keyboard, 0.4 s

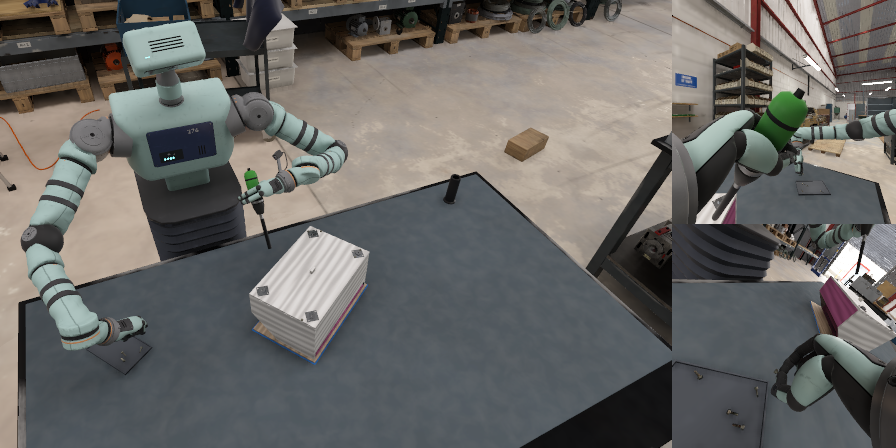R -476 1071 670, -14 98 16, 79 1 61, 0, tips 15 34 90, 16 45 91, 6 38 53. L -214 824 951, -87 47 -15, 11 48 87, 0, tips 13 -35 102, 17 -40 104, 4 -37 101. Base. Camera 1151, 4 69 72, 100 -5 0

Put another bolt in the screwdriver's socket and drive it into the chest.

R> d14 r34 e5 L> a53 f14 s13 k11 e8 l9
